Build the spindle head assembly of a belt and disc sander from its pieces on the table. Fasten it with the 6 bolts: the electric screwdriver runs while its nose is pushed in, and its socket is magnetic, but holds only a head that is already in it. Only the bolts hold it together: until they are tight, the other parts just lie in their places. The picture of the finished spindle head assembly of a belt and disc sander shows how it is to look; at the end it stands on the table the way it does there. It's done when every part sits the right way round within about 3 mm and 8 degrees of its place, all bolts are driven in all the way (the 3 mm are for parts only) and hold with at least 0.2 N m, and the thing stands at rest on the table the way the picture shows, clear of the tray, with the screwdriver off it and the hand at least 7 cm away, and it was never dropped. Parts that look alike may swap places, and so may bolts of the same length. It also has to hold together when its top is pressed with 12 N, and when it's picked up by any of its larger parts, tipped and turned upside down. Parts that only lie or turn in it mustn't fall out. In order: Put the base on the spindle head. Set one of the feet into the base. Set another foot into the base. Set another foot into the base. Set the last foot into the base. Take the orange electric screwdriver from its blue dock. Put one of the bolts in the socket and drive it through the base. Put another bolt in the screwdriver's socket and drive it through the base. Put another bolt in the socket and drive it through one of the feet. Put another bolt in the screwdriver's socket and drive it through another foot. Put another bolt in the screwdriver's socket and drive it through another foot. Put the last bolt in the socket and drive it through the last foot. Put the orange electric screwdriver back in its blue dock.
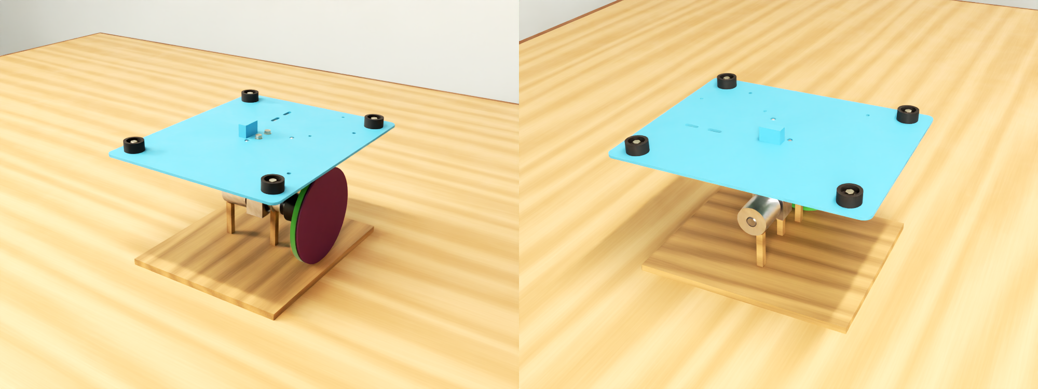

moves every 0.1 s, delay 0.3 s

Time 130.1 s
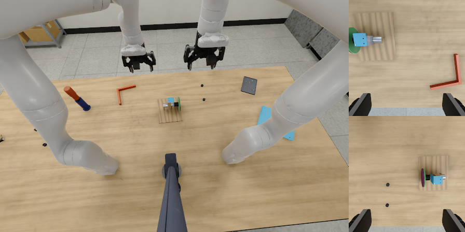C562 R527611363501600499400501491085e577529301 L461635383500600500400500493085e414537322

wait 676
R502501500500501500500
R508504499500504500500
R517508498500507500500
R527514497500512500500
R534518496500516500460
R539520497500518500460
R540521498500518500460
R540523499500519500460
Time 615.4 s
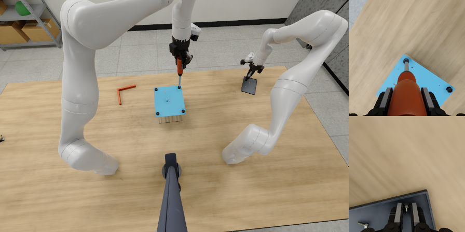C562 R634702431498600499559502581011e623576369 L508632392502600501564500423037e450553337

hold
Re495498501
hold
hold
hold
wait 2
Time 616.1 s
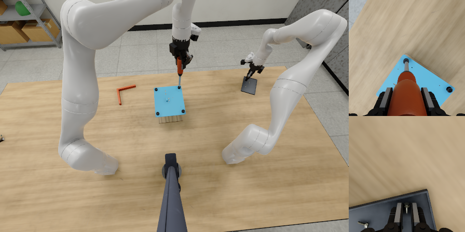C562 R634702431498600499559502581011e622575369 L508633392502600501564500423037e450553337

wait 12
R502500498
R504500497
R504501497
R502501498
R501501499
R501501499500500500495
R501498499500500500495
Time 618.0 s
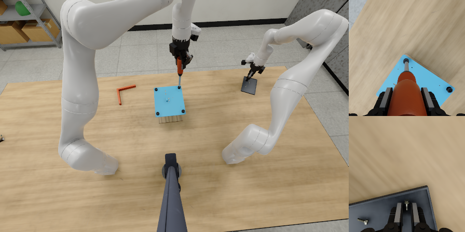C562 R635702430498600500559502581011e623575369 L508633392502600501564500423037e450553337

R501498500500500500495
R500501501
hold
hold
hold
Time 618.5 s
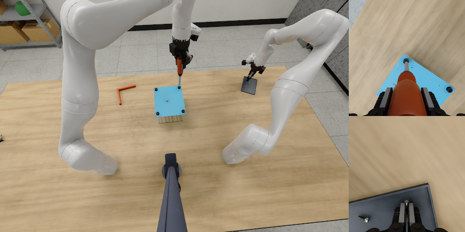C562 R636701430498600500559502581002e623575368 L508632392502600501564500423037e450553337

hold
hold
hold
hold
hold
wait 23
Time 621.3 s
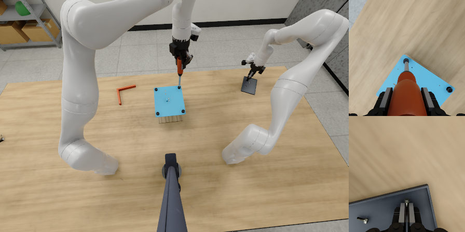C562 R636702430498600500559501581002e623575368 L508632392502600501564500423037e450553337

hold
hold
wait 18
Re494499503
hold
hold
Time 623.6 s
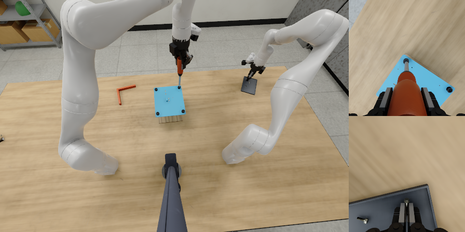C562 R636702430498600500559501581002e623575368 L508632392502600501564500423037e450553337

hold
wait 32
L500501500
L499504501
L499507501
L499506501
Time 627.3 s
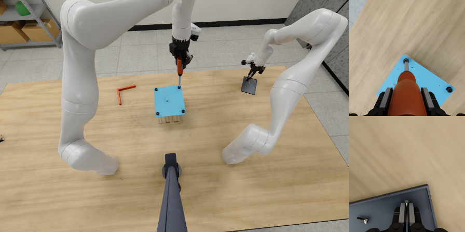C562 R636702430498600500559501581002e622574369 L508633392502600501564500423037e450553337

L500504500
L500502500
L500501500
hold
hold
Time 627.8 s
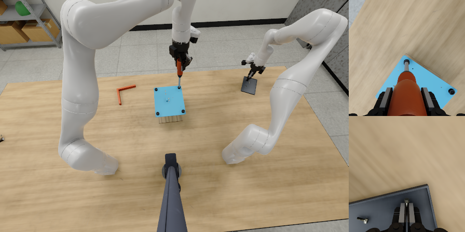C562 R636702430498600500559501581002e622574369 L508636393502600501564500423037e449553338

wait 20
L499499499
L499500499
L499501499
L500503499
L500503500
L500502500
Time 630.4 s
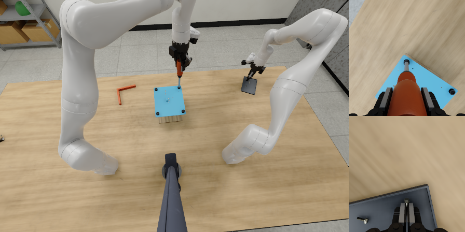C562 R636702430498600500559501581002e622574369 L507636393502600501564500423037e449552338

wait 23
L500501500
L500500500
hold
L500499501
hold
L500500501
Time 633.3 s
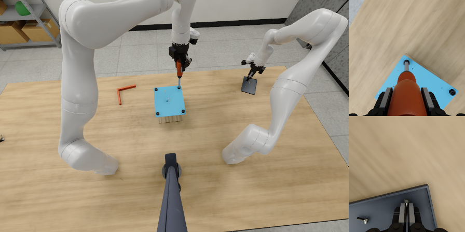C562 R636702430498600500559501581002e622574369 L507637392502600501564500423037e449552338

L500501500
L500501500
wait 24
L500503500
L500504500
L500505500
L500505500
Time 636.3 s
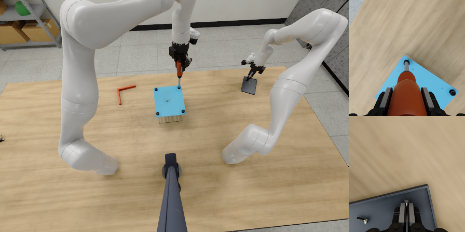C562 R636702430498600500559501581002e622574369 L507637393502600501564499423037e449553338

L500505500
L500505500
L500506500
L500506500
L500506500
